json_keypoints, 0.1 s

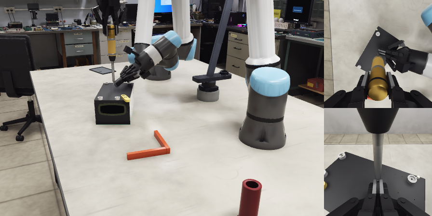R 407 -21 125, 84 0 -54, -1 -100 0, 2. L 432 -21 329, 0 0 -100, -99 -13 0, 30. Camera 755 1112 471, -40 -84 -36, -91 42 1
{"right": {"points": [306.0, -20.1, 189.9, 407.1, -9.8, 125.2, 407.0, -31.4, 125.2]}, "left": {"points": [432.2, -21.0, 448.7, 407.7, -24.2, 328.7, 456.9, -17.6, 328.7]}}

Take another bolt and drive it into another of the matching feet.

{"right": {"points": [305.8, -20.2, 189.8, 407.0, -10.6, 125.2, 406.9, -30.6, 125.2]}, "left": {"points": [431.8, -21.9, 449.7, 421.8, -20.8, 329.7, 442.0, -22.9, 329.7]}}
